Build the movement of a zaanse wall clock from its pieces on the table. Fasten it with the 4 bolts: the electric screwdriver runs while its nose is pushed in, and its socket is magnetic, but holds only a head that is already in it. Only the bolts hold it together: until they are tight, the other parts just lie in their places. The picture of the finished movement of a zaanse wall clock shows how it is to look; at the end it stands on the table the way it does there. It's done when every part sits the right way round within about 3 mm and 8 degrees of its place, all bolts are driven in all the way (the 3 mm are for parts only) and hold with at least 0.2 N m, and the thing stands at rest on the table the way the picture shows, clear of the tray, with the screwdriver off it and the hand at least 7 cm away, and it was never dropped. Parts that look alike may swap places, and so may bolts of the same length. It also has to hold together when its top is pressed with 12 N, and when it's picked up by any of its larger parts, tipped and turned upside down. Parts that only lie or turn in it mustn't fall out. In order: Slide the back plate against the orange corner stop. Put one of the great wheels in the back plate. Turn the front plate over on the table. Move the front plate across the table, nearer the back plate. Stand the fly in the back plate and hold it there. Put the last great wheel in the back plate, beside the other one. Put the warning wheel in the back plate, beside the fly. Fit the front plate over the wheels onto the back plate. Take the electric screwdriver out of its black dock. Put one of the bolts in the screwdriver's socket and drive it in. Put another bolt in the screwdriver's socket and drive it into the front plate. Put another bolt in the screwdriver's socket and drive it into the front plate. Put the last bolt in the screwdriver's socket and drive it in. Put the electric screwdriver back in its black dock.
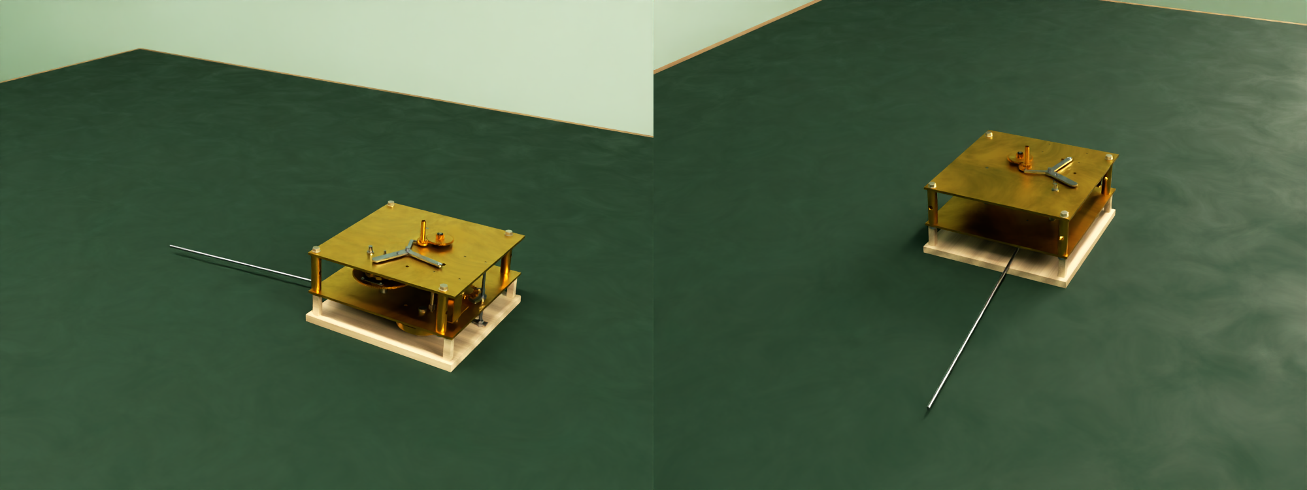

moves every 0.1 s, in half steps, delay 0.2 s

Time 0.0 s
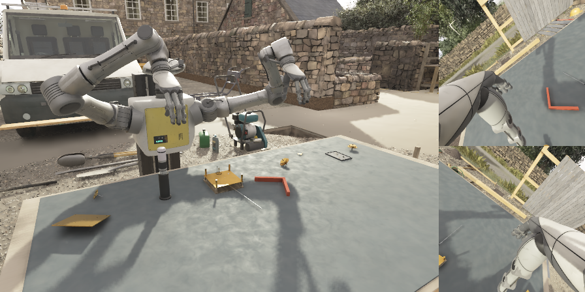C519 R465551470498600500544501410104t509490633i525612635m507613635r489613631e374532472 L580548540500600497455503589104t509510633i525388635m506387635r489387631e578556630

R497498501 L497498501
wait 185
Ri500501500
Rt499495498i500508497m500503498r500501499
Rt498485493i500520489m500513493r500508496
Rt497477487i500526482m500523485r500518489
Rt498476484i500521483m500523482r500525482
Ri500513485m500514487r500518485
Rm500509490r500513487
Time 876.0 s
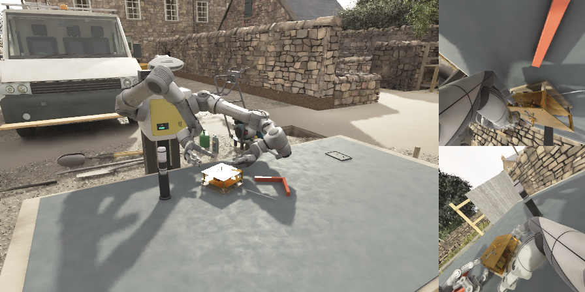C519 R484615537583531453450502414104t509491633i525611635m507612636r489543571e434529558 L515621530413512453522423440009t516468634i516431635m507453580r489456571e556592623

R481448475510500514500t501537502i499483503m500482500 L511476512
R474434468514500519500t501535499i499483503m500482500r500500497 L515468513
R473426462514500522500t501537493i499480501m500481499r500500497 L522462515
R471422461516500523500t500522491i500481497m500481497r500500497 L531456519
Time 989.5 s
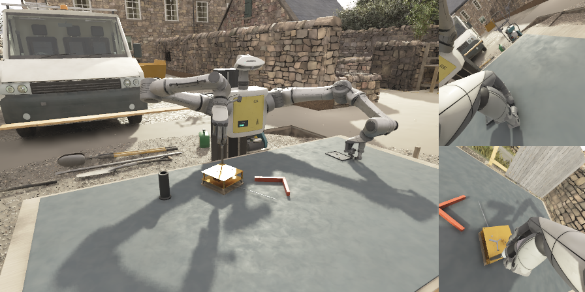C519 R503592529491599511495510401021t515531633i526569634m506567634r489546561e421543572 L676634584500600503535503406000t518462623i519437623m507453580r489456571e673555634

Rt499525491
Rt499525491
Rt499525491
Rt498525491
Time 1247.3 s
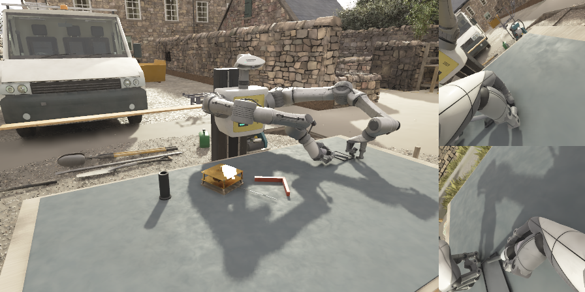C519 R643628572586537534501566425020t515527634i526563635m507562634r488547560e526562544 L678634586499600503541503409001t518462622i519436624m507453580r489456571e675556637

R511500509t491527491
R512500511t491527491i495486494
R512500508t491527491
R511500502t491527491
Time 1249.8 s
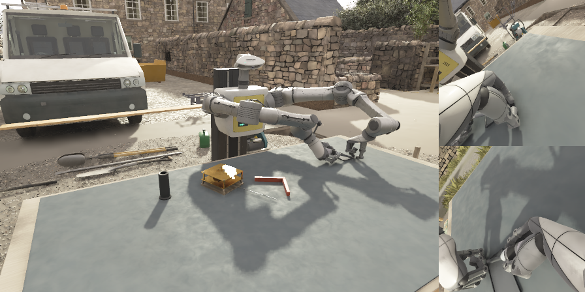C519 R650628574586538535502565424020t515526634i527562635m507561634r488547560e533564547 L678634586499600503541503409001t518462622i519436624m507453580r489456571e675556637

Rt492529491m500497499
R505500503t492529491
Rt492529491
R505502503t492529491
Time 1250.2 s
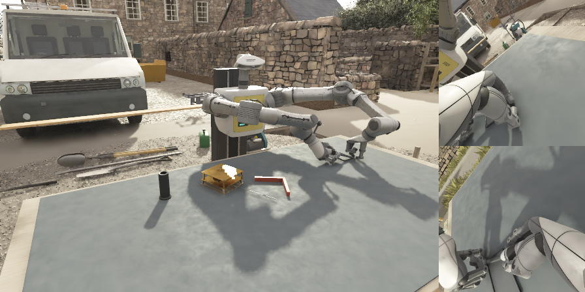C519 R650628574586538535502565424020t515526634i527562635m507561634r488547560e533564547 L678634586499600503541503409001t518462622i519436624m507453580r489456571e675556637

R505502503t492529491
Rt491528491
Rt492529491
Rt492529491
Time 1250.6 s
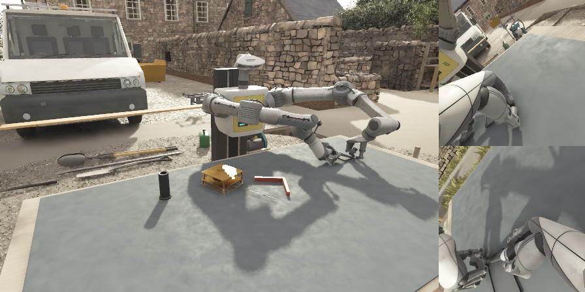C519 R651628574586538535502565424019t515526634i526562635m507560634r488547560e533564547 L678634586499600503541503409001t518462622i519436624m507453580r489456571e675556637

Rt491529491
Rt491529491
Rt491529491
Rt491529491
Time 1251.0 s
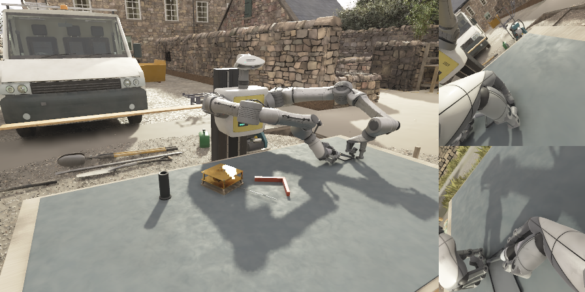C519 R651628574586538535502565424019t515526634i526562635m507560634r488547560e533564547 L678634586499600503541503409001t518462622i519436624m507453580r489456571e675556637

Rt491529491
Rt491529491m500498499
Rt491529490
Rt491529490
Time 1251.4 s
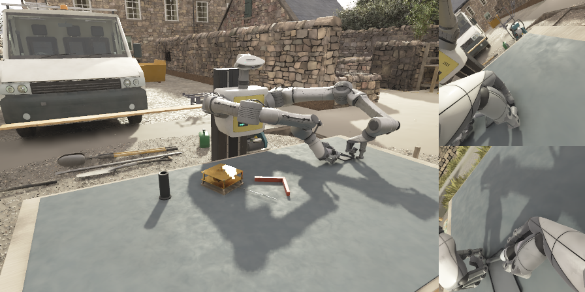C519 R651629574586538535502565424019t514526634i526562635m507560634r488547560e533564547 L678634586499600503541503409001t518462622i519436624m507453580r489456571e675556637

R506500502t491529490
Rt491529490
R506500502t491529491
Rt491529491
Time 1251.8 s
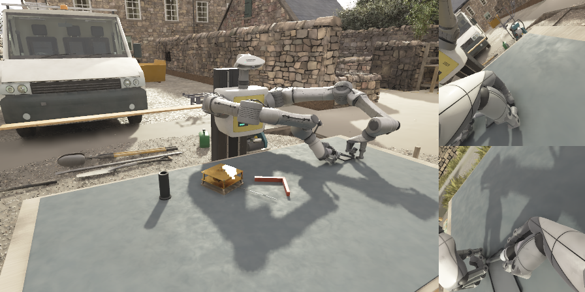C519 R651629574586538535502565424019t515526634i526562635m507560634r488547560e534564547 L678634586499600503541503409001t518462622i519436624m507453580r489456571e675556637

Rt491529491
Rt491529491
Rt491529491
Rt491529491
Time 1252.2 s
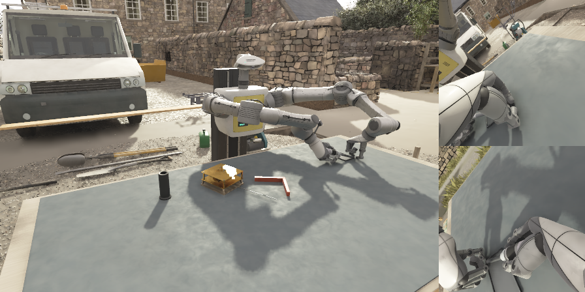C519 R651629574586538535502565424019t514525634i526562635m507560634r488547560e534564548 L678634586499600503541503409001t518462622i519437624m507453580r489456571e675556637

Rt491529491
Rt491529491 Li499500500
Rt491530491m500499500
Rt491529491
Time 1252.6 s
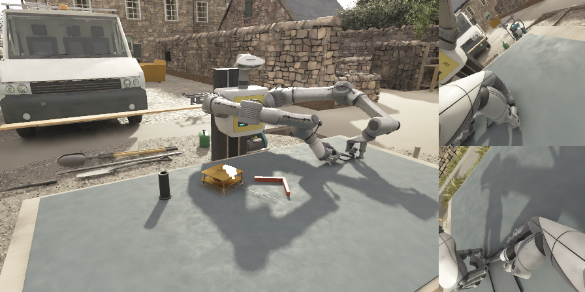C519 R651629574586538535501565424019t514525634i526562635m507560634r488547560e534564548 L678634586499600503541503409001t518462622i519437624m507453580r489456571e675556637

Rt491529491
Rt491529490
Rt491529491
R506500502t491529490
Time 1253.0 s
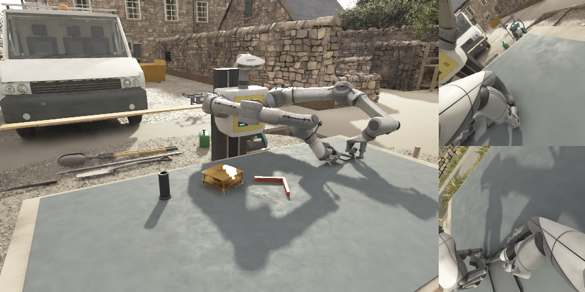C519 R651629574586538535501565424019t514525634i526562635m507560634r488547560e534564548 L678634586499600503541503409001t518462622i519437624m507453580r489456571e675556637

Rt491529490
R506500502t491529490
Rt491529491
Rt491529491 Li499500501
